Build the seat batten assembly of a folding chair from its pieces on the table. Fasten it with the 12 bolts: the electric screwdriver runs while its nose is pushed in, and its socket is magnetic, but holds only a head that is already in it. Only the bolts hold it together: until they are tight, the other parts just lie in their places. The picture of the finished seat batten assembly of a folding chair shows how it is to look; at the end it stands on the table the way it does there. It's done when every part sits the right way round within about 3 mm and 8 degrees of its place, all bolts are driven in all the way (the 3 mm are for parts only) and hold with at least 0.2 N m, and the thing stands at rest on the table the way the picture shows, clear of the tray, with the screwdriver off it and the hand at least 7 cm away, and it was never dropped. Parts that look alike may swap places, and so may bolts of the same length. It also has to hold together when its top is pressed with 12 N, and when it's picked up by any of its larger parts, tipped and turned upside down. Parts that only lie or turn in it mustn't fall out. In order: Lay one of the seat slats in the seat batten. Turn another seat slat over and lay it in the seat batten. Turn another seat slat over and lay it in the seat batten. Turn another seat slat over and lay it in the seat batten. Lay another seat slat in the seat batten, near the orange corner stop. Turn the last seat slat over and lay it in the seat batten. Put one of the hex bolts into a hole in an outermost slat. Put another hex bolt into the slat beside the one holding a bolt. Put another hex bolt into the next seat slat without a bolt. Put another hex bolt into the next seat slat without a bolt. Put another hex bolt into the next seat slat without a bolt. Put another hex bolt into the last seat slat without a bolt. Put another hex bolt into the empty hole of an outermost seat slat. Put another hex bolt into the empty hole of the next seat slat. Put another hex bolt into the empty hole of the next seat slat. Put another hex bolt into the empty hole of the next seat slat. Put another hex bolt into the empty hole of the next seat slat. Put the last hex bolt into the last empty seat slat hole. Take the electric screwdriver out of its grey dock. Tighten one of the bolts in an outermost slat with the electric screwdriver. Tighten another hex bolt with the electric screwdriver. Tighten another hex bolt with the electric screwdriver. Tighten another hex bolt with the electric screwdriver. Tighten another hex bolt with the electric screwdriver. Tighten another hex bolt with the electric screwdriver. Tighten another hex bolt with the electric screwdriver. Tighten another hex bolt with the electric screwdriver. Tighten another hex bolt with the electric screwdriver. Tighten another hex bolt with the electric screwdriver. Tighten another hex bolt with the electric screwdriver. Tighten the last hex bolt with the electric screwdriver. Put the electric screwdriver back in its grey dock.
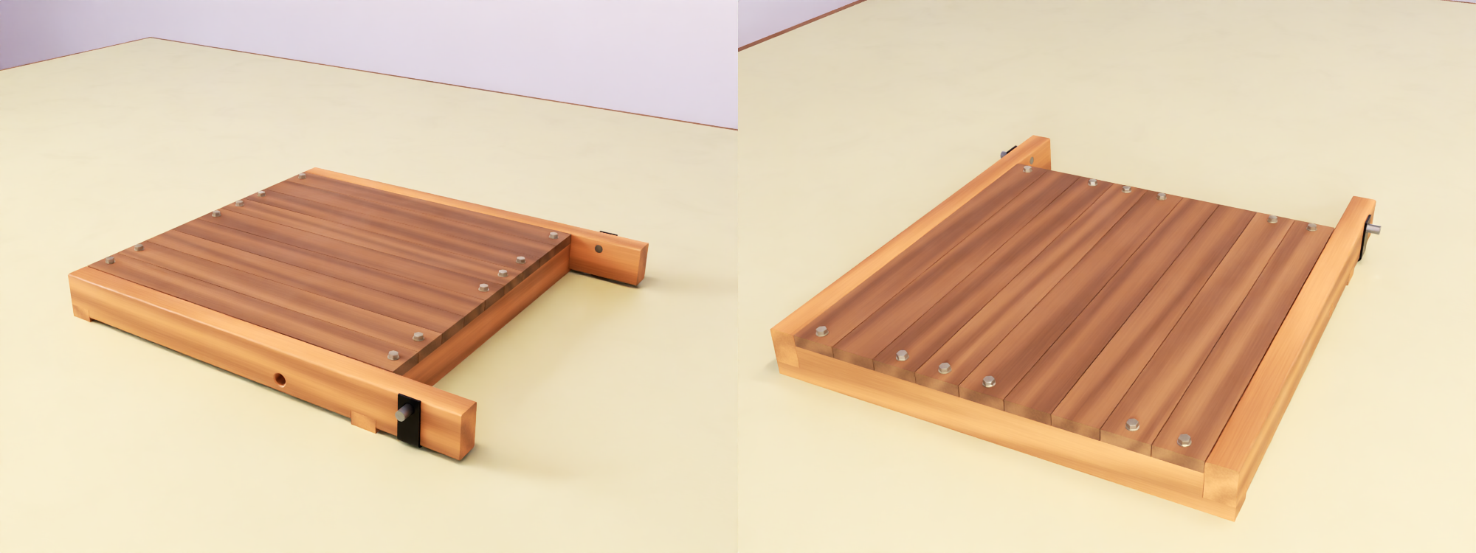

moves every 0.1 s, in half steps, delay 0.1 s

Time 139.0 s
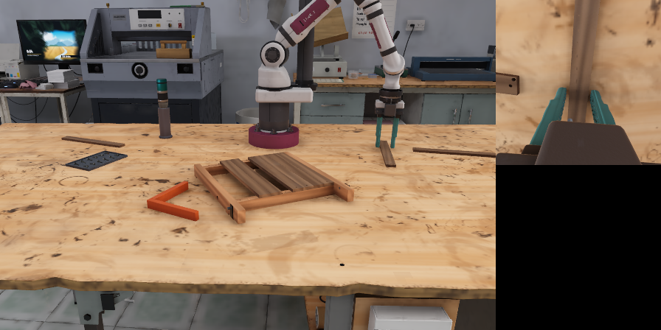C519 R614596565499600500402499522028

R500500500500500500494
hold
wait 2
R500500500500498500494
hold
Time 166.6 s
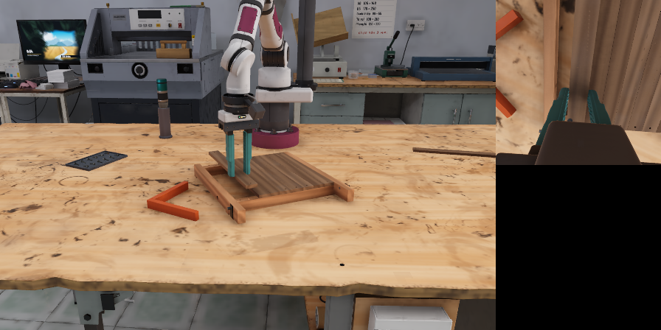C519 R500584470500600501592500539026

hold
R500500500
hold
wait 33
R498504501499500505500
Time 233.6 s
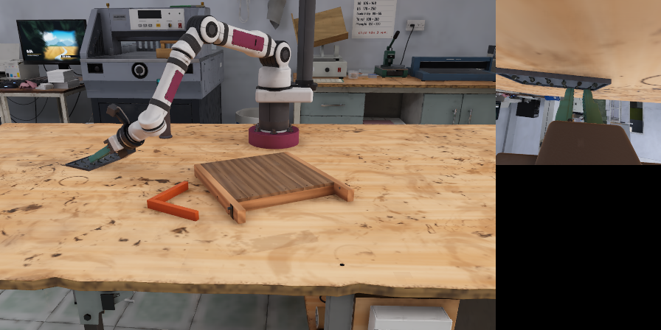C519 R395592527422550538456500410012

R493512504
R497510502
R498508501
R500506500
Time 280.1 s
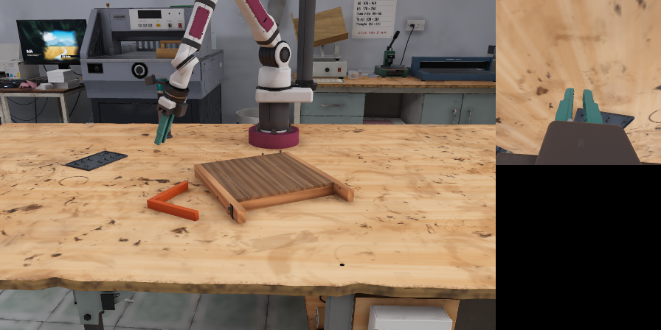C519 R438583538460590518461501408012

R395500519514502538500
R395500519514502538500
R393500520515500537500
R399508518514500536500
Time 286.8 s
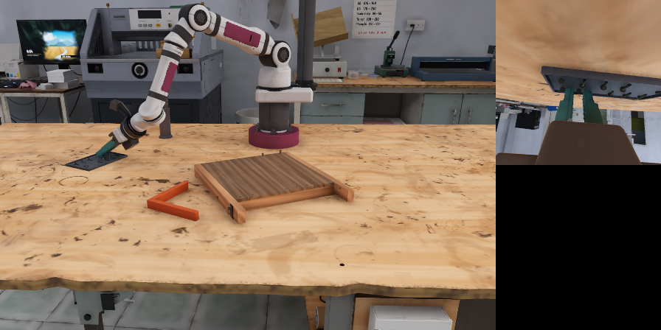C519 R393595547426557536456500410012

R500502500499500498505
R500502500499500498505
R500502500499500498505
R500502500500500500500
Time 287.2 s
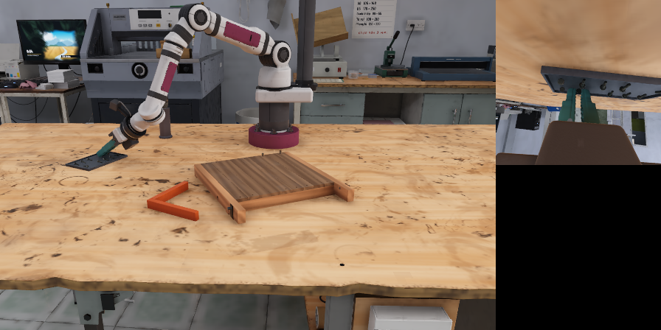C519 R393595547426557536456499410006

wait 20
R502494499
R502474499
R514456496497500495500
R539448491495500487500
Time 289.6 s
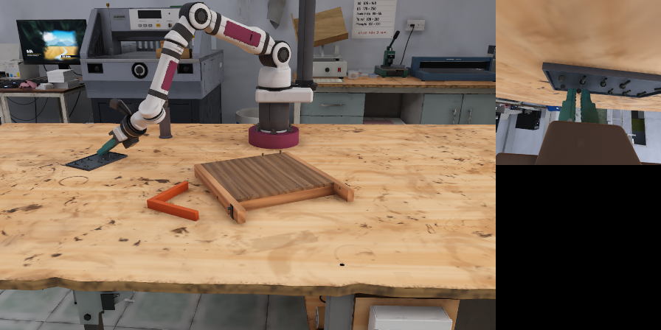C519 R393593547426557535456499410006

R568456485491502477500
R588474480489502469500
R599488478487502466500
R603494478484502465500
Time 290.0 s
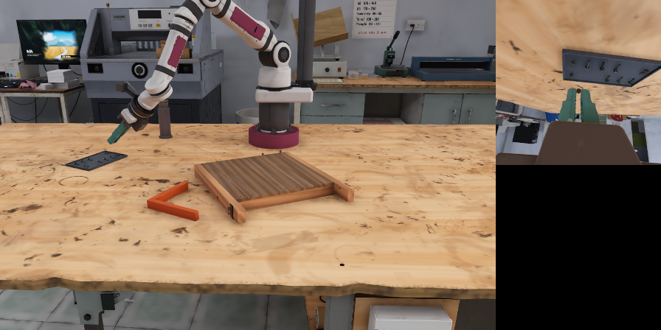C519 R406584544435569531456500410006

R604496475483502464500
R605496477485500463500
R604496475485500463500
R604496475485502463500
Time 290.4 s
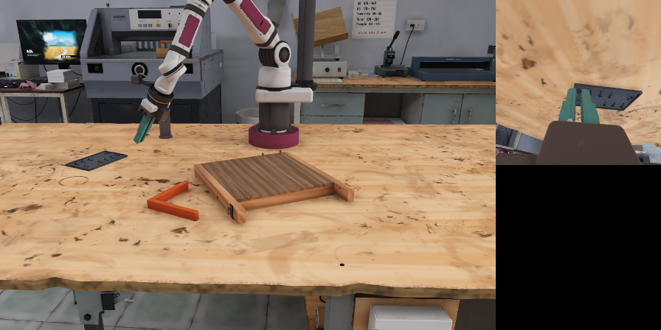C519 R427582539453585523456500410006

R604496475485502463500
R605496477485500463500
R605496477483500464500
R604496475483502464500
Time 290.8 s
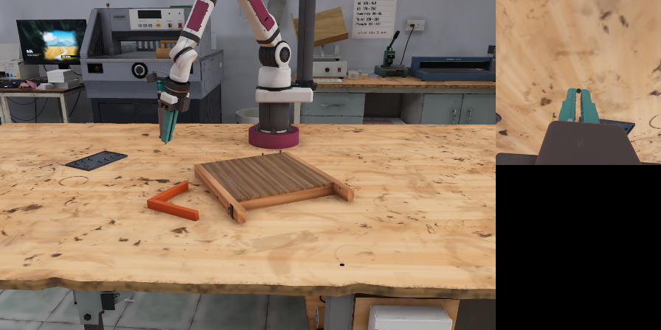C519 R449581534476596513456501410006

R604496475485502463500
R606496474484500461500
R606494474482500462500
R604494475482502462500
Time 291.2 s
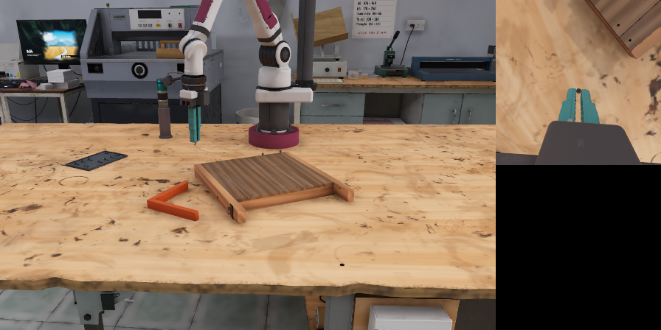C519 R470580529500600502456502410006

R604494475485502463500
R604494475485500463500
R602498476483500464500
R596506477484502465500
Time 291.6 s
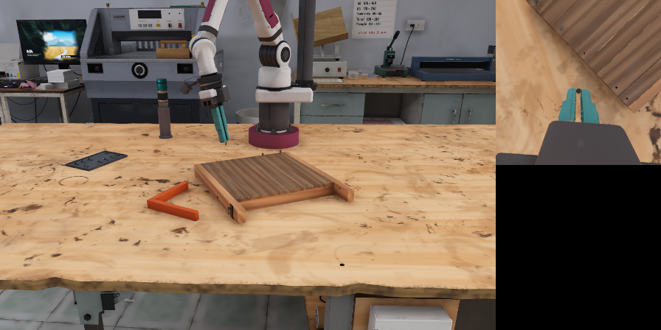C519 R492579524524597492456503410006

R575516481486502473500
R542528489492502484500
R514528496
R503516501499500498500
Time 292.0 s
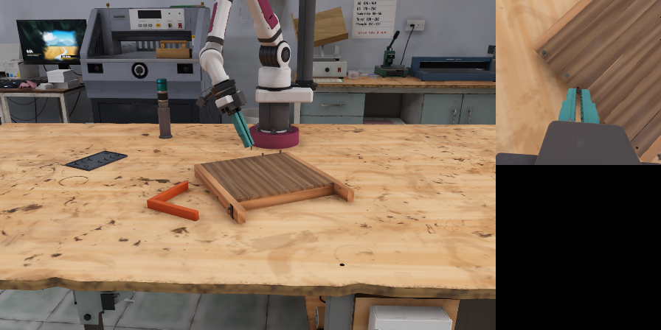C519 R507582520541590483455503411006

hold
hold
hold
hold
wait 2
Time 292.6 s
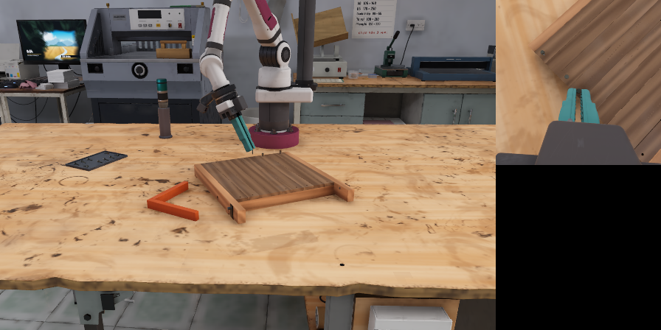C519 R507584521542589483455503411006

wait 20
R502502499
R502506499
R502508499
R500508500
R500506500
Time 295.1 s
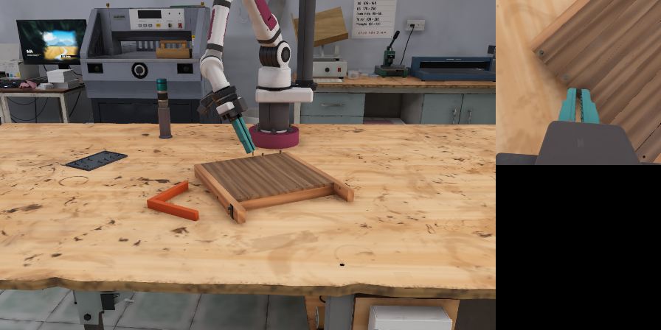C519 R508585520542589483455504411006

R502504499
R502504499
R502502499
R502502499
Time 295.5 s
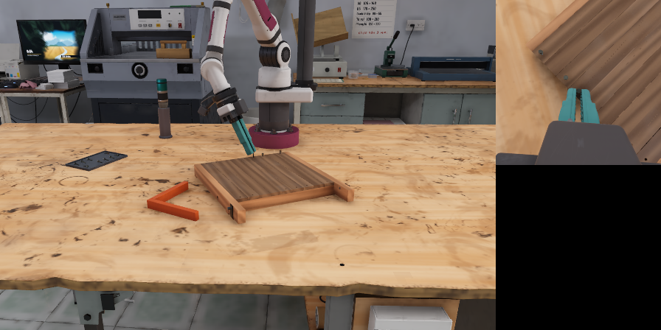C519 R508586520542589483455503411006

R502502499
R502504499
R500504500
hold
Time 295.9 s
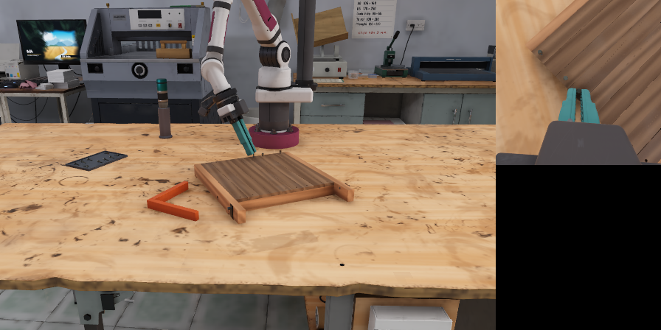C519 R508586520541589483456503410006

hold
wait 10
R500502500
R500504500
R500506500
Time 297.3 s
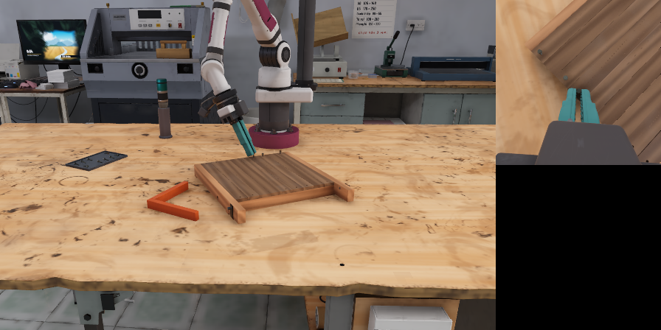C519 R508587520542589483455503411006

R500506500
hold
hold
hold
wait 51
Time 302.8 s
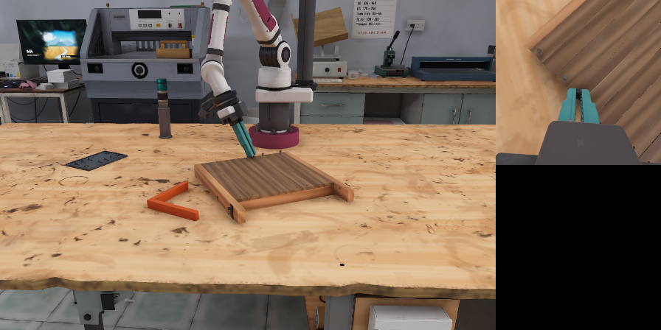C519 R508588520542589483455503411006

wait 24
R500502500500500500515
R500500500500500500506
R500498500
R497484499
R496468500501500502500
R470468509506500510500
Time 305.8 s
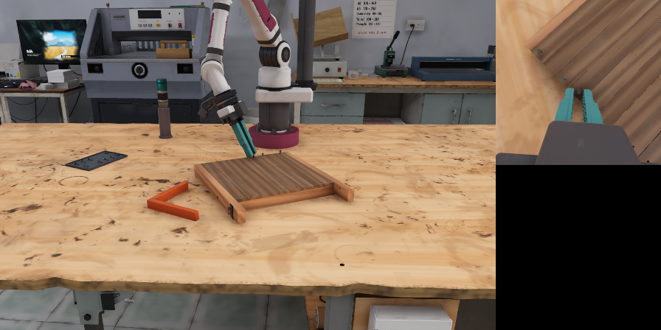C519 R508586520542589483455503411012

R439480518511502522500
R414490524515502528500
R405498524515502533500
R402502526516502535500
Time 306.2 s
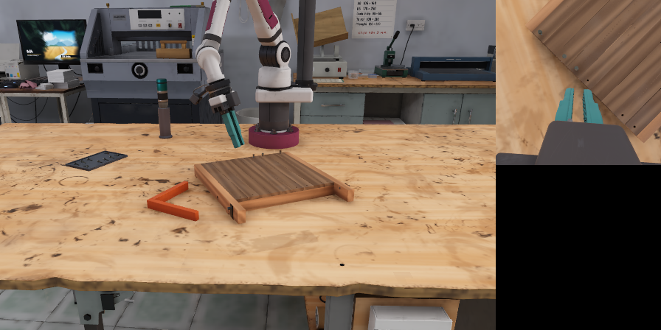C519 R497581523530595488454503411012

R402504526519502535500
R400502527519502535500
R400502527519502535500
R402502526519502535500
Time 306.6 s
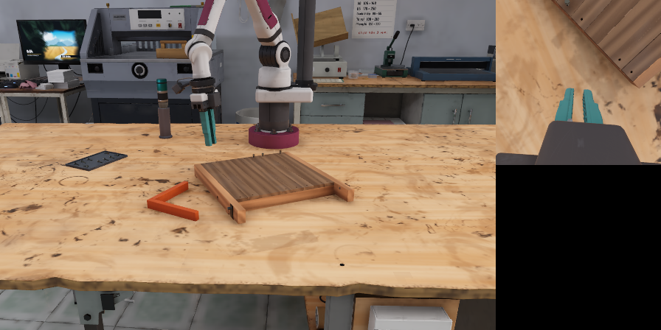C519 R477582529507600499452503412012

R402502526517502536500
R402502526517502536500
R402502526520502537500
R401502525520502537500
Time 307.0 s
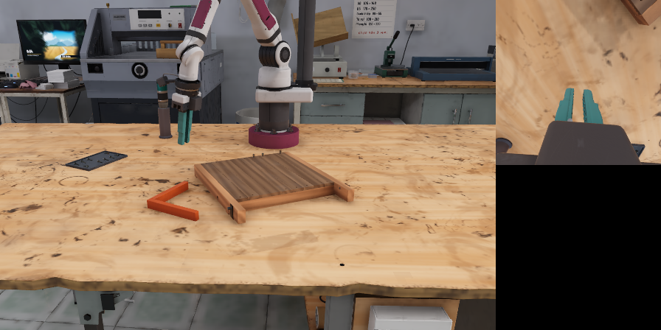C519 R456583535483598511450502413012

R401500525519502535500
R402500526519502535500
R400500527519502535500
R399502526520502537500
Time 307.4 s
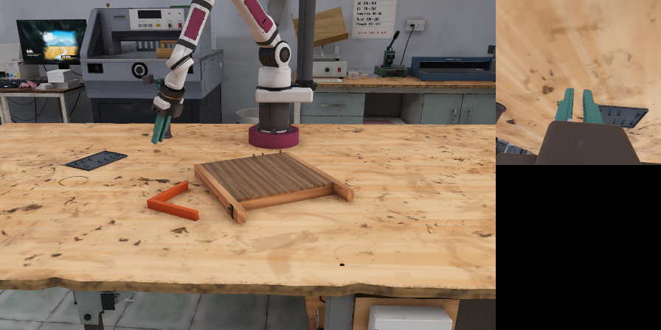C519 R436583540461589525448501414012

R401502525520502537500
R403500525519502535500
R403500525519502535500
R410514526519502531500
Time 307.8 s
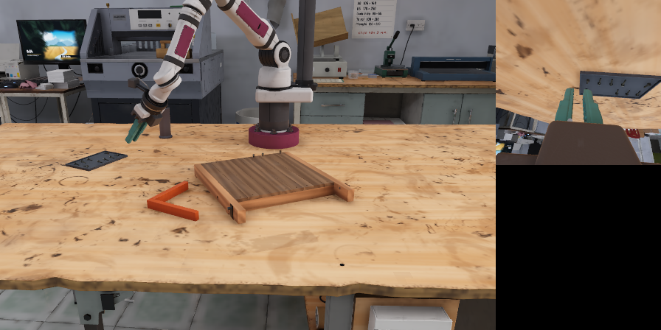C519 R415584546443573537446500416012

R421528524515502526500
R446534519510500517500
R470534513
R489524504
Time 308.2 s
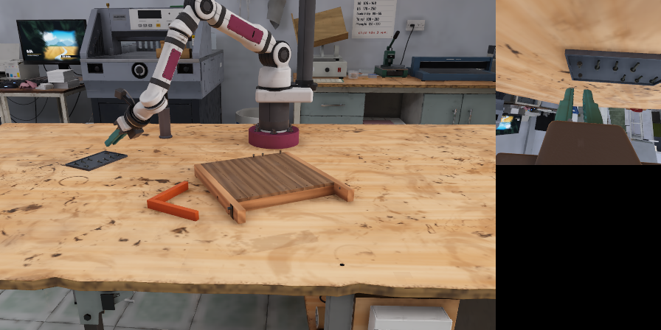C519 R399588551432558545445500417012

hold
hold
R500502500
hold
